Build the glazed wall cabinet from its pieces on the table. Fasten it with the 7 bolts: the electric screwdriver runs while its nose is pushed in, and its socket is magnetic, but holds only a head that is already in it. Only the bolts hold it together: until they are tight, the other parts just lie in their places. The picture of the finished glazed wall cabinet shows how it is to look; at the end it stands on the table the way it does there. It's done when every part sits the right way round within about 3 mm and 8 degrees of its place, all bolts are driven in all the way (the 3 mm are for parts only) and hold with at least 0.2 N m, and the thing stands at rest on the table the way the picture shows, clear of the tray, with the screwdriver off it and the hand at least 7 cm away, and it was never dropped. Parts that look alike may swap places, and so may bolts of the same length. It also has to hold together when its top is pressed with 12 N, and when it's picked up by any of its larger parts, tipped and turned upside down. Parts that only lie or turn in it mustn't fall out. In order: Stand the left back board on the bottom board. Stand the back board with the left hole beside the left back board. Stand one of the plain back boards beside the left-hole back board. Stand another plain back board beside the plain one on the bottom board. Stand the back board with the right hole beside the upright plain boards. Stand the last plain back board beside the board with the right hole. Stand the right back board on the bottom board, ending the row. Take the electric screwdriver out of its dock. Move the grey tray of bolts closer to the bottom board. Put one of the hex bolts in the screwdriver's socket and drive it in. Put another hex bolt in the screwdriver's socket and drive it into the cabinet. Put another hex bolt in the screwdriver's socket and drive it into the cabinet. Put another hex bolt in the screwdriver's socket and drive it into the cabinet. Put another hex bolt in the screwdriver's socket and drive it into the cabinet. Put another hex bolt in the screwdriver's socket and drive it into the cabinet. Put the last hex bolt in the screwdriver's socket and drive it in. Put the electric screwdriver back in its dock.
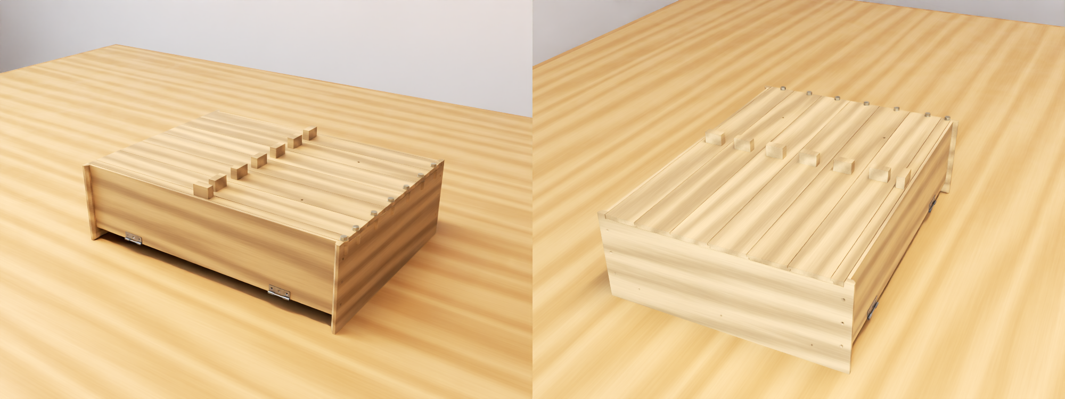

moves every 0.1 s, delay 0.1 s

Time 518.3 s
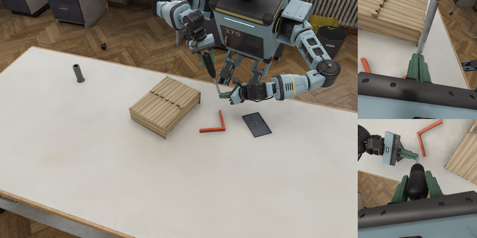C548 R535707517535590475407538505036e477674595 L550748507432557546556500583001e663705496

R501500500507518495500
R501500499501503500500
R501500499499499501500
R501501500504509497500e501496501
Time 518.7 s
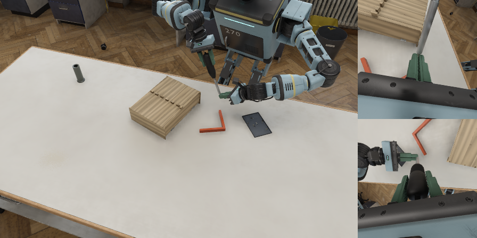C548 R535707517534590475412540524036e477673595 L550748507432557546556500583001e663705495

R501501500508520494500 Le500498499
R501500500509524494500
R501499500509525494500
R501502500510525493500
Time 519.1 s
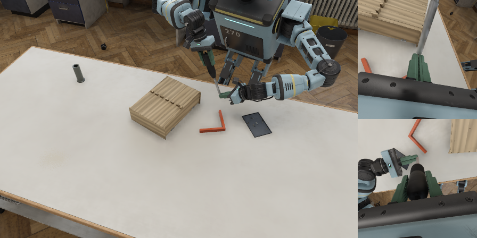C548 R535707517534591475427542553036e477670596 L550747507432557546556500583001e663704495

R500500499510524493500
R501500500509524493500
R501500500506517496500
R501500500500502499500
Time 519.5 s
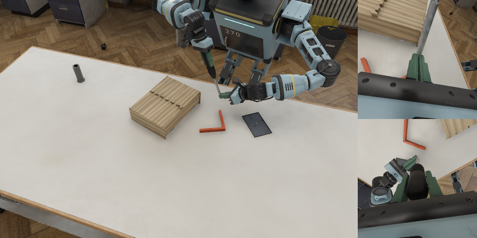C548 R535707517534591475455539581036e478669596 L550748507432557546556500583001e663704495

R500501500496490502500
R500501500495487503500e500501500
R501500500496489503500
R501499500497493502500
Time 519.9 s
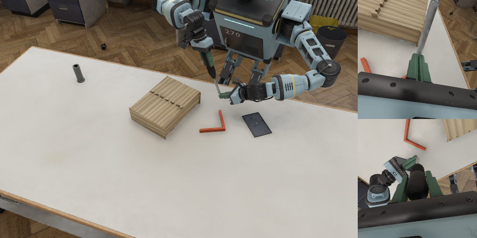C548 R535707517534591475445540573036e478669596 L550748507432557546556500583001e663704495

hold
R500500500
hold
hold
R500500500500499500500
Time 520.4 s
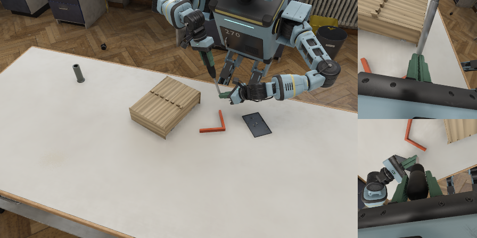C548 R535707517534591475442541570036e478669596 L550747507432557546556500583001e663704495

hold
hold
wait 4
R500499501503508498500
R500500501507520495500
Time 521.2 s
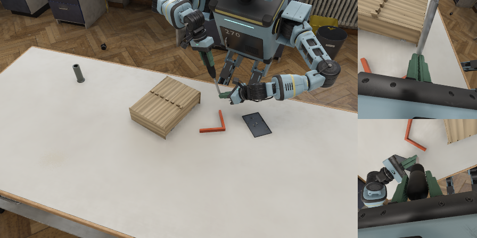C548 R535707517534591475441541570036e478669596 L550748507432557546556500583001e663704495

R500500500507518495500
R500500499503506498500
R501500500497493502500
R501501500493482505500e499502499
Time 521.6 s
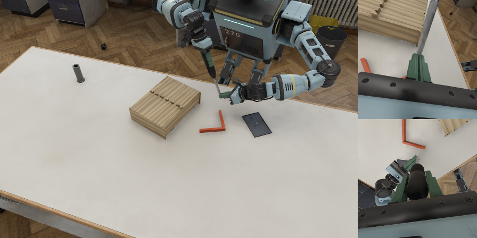C548 R535707517534591476459538583036e478669596 L550748507432557546556500583001e663704495

R501500500491476506500
R500500500490475507500
R500502500491475506500
R500500500491475506500
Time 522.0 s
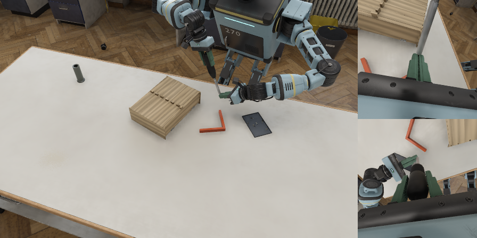C548 R535707517534591475432542560036e477670596 L550748507432557546556500583001e663704495

R501500500494485504500
R501500500500500500500e501497501
R500500500500500500500
R500500501495488503500
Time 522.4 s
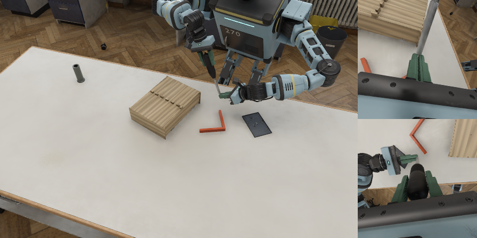C548 R535707517535590475420542542036e477672596 L550748507432557546556500583001e663704495

R500499500491478506500
R500501500491475507500
R500501500491475507500
R501501500491475507500e500503499
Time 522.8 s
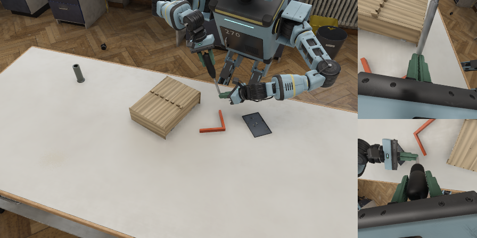C548 R535707517535590475409539514036e477674595 L550748507432557546556500583001e663704495

R501500500491476507500
R501500500491476507500
R500500501495485504500
R500499501501501499500
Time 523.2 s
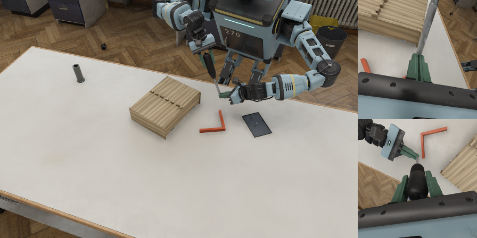C548 R535707517535590475408529474036e477676595 L550747507432557546556500583002e663704495

R500499500504511497500
R500499500505513497500
R500499500504510497500
R500499500503506498500
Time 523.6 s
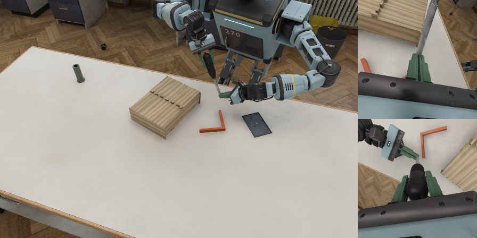C548 R535707517535590475407532484036e477676595 L550747507432556546556500583001e663704495

R500498501
R500498501
R500498501500500500500
hold
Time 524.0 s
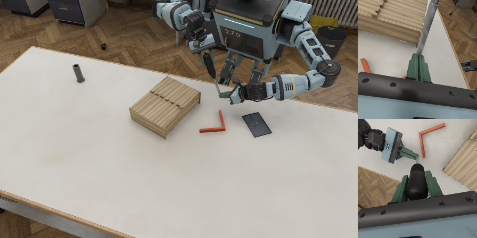C548 R535707517535590475406533490036e477675595 L550747507432556547556500583001e663704495

hold
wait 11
L500501500500500500514
L500501500500500500507
hold
